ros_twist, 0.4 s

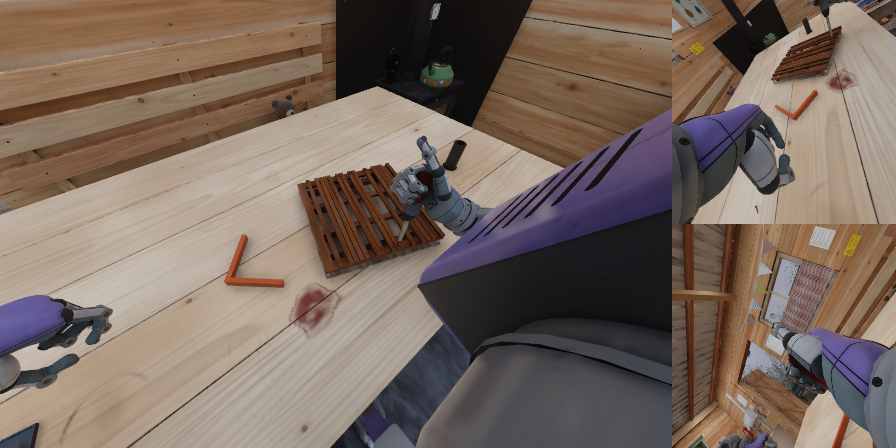R 314 -291 249, 17 93 33, 93 -26 27, 0, tips 67 94 79, 21 34 71, 5 35 71, -11 33 66. L 418 186 143, 0 1 -100, -47 88 0, 4, tips 18 -33 106, 18 -61 108, 6 -44 74, -10 -40 66. Base. Head -38 51. Camera 162 -47 491, 49 -39 -78, -62 -79 0

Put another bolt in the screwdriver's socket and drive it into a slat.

right_twist: {linear: {x: -0.002, y: 0.000, z: -0.014}, angular: {x: 0.00, y: 0.00, z: 0.00}}
right_gripper: {position: 0.000}
right_thumb: {thumb_x: 0.000, thumb_y: 0.000, thumb_z: 0.000}
right_index: {index_x: 0.000, index_y: 0.000, index_z: 0.000}
right_middle: {middle_x: 0.000, middle_y: 0.000, middle_z: 0.000}
right_ring: {ring_x: 0.000, ring_y: 0.000, ring_z: 0.000}
left_twist: {linear: {x: 0.000, y: 0.000, z: 0.000}, angular: {x: 0.00, y: 0.00, z: 0.00}}
left_gripper: {position: 0.004}
left_thumb: {thumb_x: 0.000, thumb_y: 0.000, thumb_z: 0.000}
left_index: {index_x: 0.000, index_y: 0.000, index_z: 0.000}
left_middle: {middle_x: 0.000, middle_y: 0.000, middle_z: 0.000}
left_ring: {ring_x: 0.000, ring_y: 0.000, ring_z: 0.000}
cmd_vel: {linear: {x: 0.000, y: 0.000}, angular: {z: 0.000}}
head: {pan: 0.00, tilt: 0.00}
